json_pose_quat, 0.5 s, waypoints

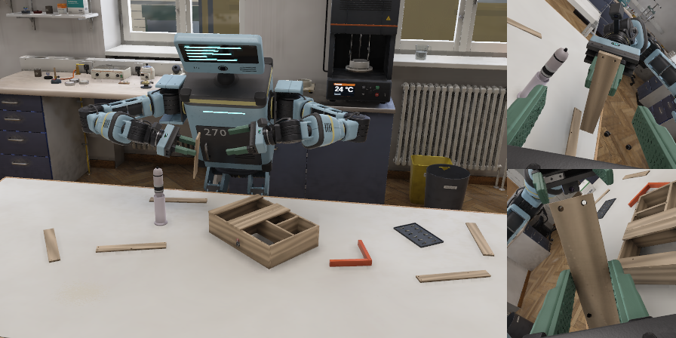R 462 -45 1023, -1 97 -23, 88 -10 -47, 33. L 497 94 1068, -1 -97 -23, -87 -10 48, 84. Base. Camera 2185 440 1643, -92 -15 -37, -16 99 1
{"right": {"position": [0.462, -0.045, 1.023], "rotation": [0.538, -0.672, -0.402, -0.312], "gripper": 0.033}, "left": {"position": [0.497, 0.094, 1.068], "rotation": [0.538, 0.674, -0.399, 0.313], "gripper": 0.084}, "base": [0.000, 0.000, 0.000]}

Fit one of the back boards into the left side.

{"right": {"position": [0.486, -0.011, 1.043], "rotation": [0.613, -0.614, -0.351, -0.352], "gripper": 0.000}, "left": {"position": [0.499, 0.049, 1.071], "rotation": [0.611, 0.612, -0.356, 0.354]}}
